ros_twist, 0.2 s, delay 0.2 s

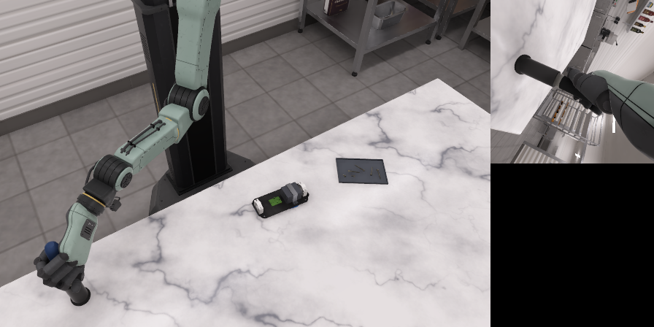R 422 -628 146, -17 -93 -32, 98 -17 -3, 0, tips 75 116 95, 29 81 117, 6 66 104, -16 61 94. Camera 1016 -460 996, -55 34 -76, 53 85 0

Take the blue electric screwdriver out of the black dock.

twist: {linear: {x: 0.000, y: 0.000, z: 0.000}, angular: {x: 0.00, y: 0.00, z: 0.00}}
gripper: {position: 0.000}
thumb: {thumb_x: 0.000, thumb_y: 0.000, thumb_z: 0.000}
index: {index_x: 0.000, index_y: -0.005, index_z: -0.001}
middle: {middle_x: 0.000, middle_y: 0.000, middle_z: 0.000}
ring: {ring_x: 0.000, ring_y: -0.002, ring_z: -0.005}
